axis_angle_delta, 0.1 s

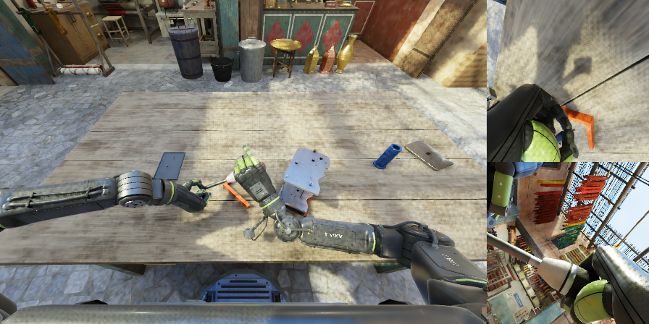R 439 10 167, 95 26 -15, -2 55 83, 0, tips 15 43 122, 21 49 125, 4 44 121, -12 47 122, -27 89 109. L 398 124 84, 82 -42 -39, 56 41 72, 0, tips 18 -39 106, 19 -51 108, 6 -45 63, -10 -43 56, -22 -41 51. Base. Head 0 50. Camera 99 1 571, 64 0 -77, 0 -100 0

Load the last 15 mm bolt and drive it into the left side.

right position: 0.0 0.0 0.0; rotation: 0.05 1.00 -0.06 0.3; thumb: 0.6 2.1 -0.9; index: -0.3 -2.7 -1.6; middle: 0.0 -0.1 0.0; ring: 0.0 0.0 0.0; little: 0.0 0.0 0.0
left position: 0.1 0.0 0.0; rotation: 0.57 0.31 0.76 2.0; thumb: 0.0 -0.4 -0.2; index: 0.1 0.4 -0.3; middle: 0.0 0.0 0.1; ring: 0.0 0.0 0.0; little: 0.1 0.0 0.0
base: 0.0 0.0 0.0
